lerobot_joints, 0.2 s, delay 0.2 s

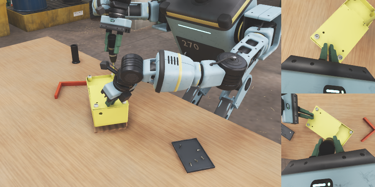R joints 125 33 -67 107 -98 101 -125, 534 -123 265, 34 10 -93, 27 -96 0, 33. L joints 114 13 -76 59 -77 72 -49, 646 -7 127, 0 -57 -82, -100 0 0, 7. Torso joints 338. Base. Camera 1160 668 656, -61 -61 -51, -71 70 0
{"right_j1.pos": 124.8, "right_j2.pos": 33.3, "right_j3.pos": -67.3, "right_j4.pos": 106.8, "right_j5.pos": -97.7, "right_j6.pos": 101.0, "right_j7.pos": -125.0, "right_grip.pos": 30, "left_j1.pos": 114.0, "left_j2.pos": 13.5, "left_j3.pos": -76.3, "left_j4.pos": 58.7, "left_j5.pos": -77.3, "left_j6.pos": 72.2, "left_j7.pos": -49.2, "left_grip.pos": 7, "t1.pos": 337.8, "forward.pos": 0.0, "left.pos": 0.0, "turn_left.pos": 0.0}

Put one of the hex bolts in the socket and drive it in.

{"right_j1.pos": 126.1, "right_j2.pos": 32.9, "right_j3.pos": -67.6, "right_j4.pos": 105.7, "right_j5.pos": -96.7, "right_j6.pos": 101.5, "right_j7.pos": -125.5, "right_grip.pos": 0, "left_j1.pos": 113.2, "left_j2.pos": 13.1, "left_j3.pos": -76.8, "left_j4.pos": 57.7, "left_j5.pos": -77.6, "left_j6.pos": 71.8, "left_j7.pos": -49.7, "left_grip.pos": 8, "t1.pos": 340.0, "forward.pos": 0.0, "left.pos": 0.1, "turn_left.pos": 0.0}
